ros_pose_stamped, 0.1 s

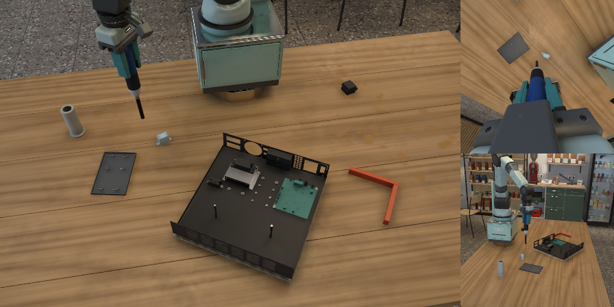R 259 -296 309, 0 1 -100, -81 58 1, 33. Camera 1050 -164 892, -64 8 -76, 15 99 -2
pose: {position: {x: 0.2586, y: -0.2956, z: 0.3089}, orientation: {x: 0.457, y: -0.890, z: -0.003, w: 0.001}}
gripper: {position: 0.0326}

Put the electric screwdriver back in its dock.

pose: {position: {x: 0.2354, y: -0.3422, z: 0.3160}, orientation: {x: 0.380, y: -0.925, z: -0.002, w: 0.002}}
gripper: {position: 0.0006}
